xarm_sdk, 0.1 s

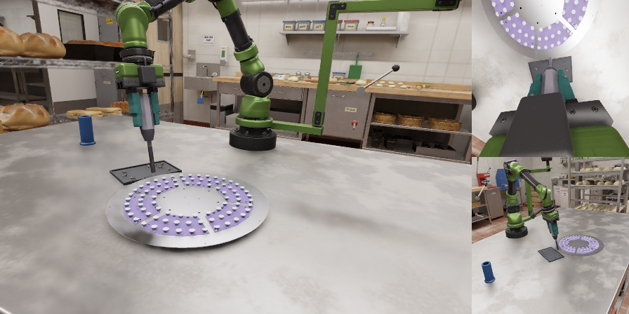R 428 -114 138, 8 18 -98, 91 -41 0, 30. Camera 933 319 263, -88 -36 -30, -39 92 5
arm.set_servo_cartesian([427.5, -114.0, 138.0, -179.7, -11.6, 65.9])
arm.set_gripper_position(274)

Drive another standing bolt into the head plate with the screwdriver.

arm.set_servo_cartesian([426.9, -116.1, 135.0, -179.7, -11.6, 65.9])
arm.set_gripper_position(1)
